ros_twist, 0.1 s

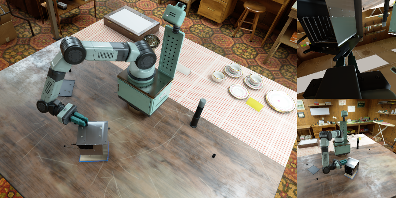R 424 -49 208, -21 98 1, -98 -21 0, 14. Camera 862 542 1198, -58 -33 -75, -59 80 10

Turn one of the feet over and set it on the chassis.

twist: {linear: {x: 0.000, y: 0.000, z: 0.000}, angular: {x: -0.03, y: -0.02, z: 0.01}}
gripper: {position: 0.029}
